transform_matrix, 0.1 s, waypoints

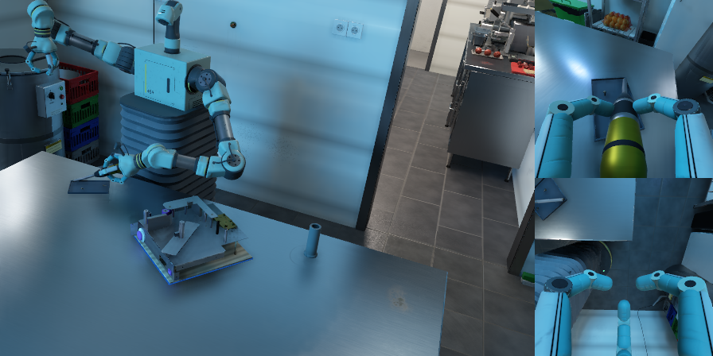R 356 -370 348, 0 0 -100, -34 -94 0, 36, tips 0 -26 133, 23 13 133, -22 13 133. L 447 24 70, 33 -83 -45, -60 -55 58, 28, tips 0 22 132, 17 -13 131, -23 -6 131. Base. Camera 1734 1352 1025, -80 -39 -46, -49 86 11
right matrix: 0.940 -0.340 -0.004 0.356 -0.340 -0.940 0.003 -0.370 -0.005 -0.001 -1.000 0.348; gripper: 0.036; thumb: 0.000 -0.026 0.133; index: 0.023 0.013 0.133; middle: -0.022 0.013 0.133
left matrix: 0.728 -0.599 0.333 0.447 -0.075 -0.553 -0.830 0.024 0.681 0.579 -0.448 0.070; gripper: 0.028; thumb: 0.000 0.022 0.132; index: 0.017 -0.013 0.131; middle: -0.023 -0.006 0.131
base: 0.000 0.000 0.000

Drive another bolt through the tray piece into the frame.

right matrix: 0.940 -0.342 -0.008 0.356 -0.342 -0.940 0.002 -0.370 -0.008 0.001 -1.000 0.348; gripper: 0.037; thumb: 0.000 -0.027 0.133; index: 0.023 0.014 0.133; middle: -0.021 0.012 0.132
left matrix: 0.537 -0.779 0.324 0.447 -0.227 -0.503 -0.834 0.023 0.813 0.374 -0.447 0.070; gripper: 0.013; thumb: 0.000 0.007 0.123; index: -0.004 0.001 0.113; middle: 0.001 0.001 0.113
base: 0.000 0.001 0.000
